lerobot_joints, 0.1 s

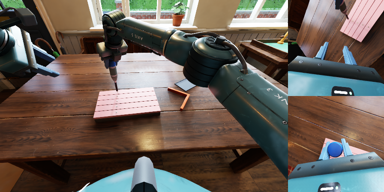R joints 99 -14 -88 39 -93 68 -163, 616 156 201, 40 31 -86, 61 -79 0, 34. L joints 94 76 -63 124 -97 83 -22, 452 298 278, 63 -11 -77, -74 -38 -56, 48. Torso joints 277. Base. Head 0 42. Camera 112 0 452, 74 0 -67, 0 -100 0
{"right_j1.pos": 99.4, "right_j2.pos": -13.9, "right_j3.pos": -87.8, "right_j4.pos": 39.2, "right_j5.pos": -92.8, "right_j6.pos": 68.0, "right_j7.pos": -162.7, "right_grip.pos": 31, "left_j1.pos": 93.6, "left_j2.pos": 76.1, "left_j3.pos": -62.9, "left_j4.pos": 124.4, "left_j5.pos": -96.7, "left_j6.pos": 83.3, "left_j7.pos": -21.5, "left_grip.pos": 44, "t1.pos": 277.2, "forward.pos": 0.0, "left.pos": 0.0, "turn_left.pos": 0.0, "pan.pos": 0.0, "tilt.pos": 42.0}

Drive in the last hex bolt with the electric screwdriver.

{"right_j1.pos": 99.0, "right_j2.pos": -14.1, "right_j3.pos": -88.0, "right_j4.pos": 38.9, "right_j5.pos": -92.9, "right_j6.pos": 68.0, "right_j7.pos": -162.7, "right_grip.pos": 19, "left_j1.pos": 93.6, "left_j2.pos": 76.0, "left_j3.pos": -62.9, "left_j4.pos": 124.3, "left_j5.pos": -96.7, "left_j6.pos": 83.3, "left_j7.pos": -21.6, "left_grip.pos": 44, "t1.pos": 277.0, "forward.pos": 0.0, "left.pos": 0.0, "turn_left.pos": 0.0, "pan.pos": 0.0, "tilt.pos": 42.1}
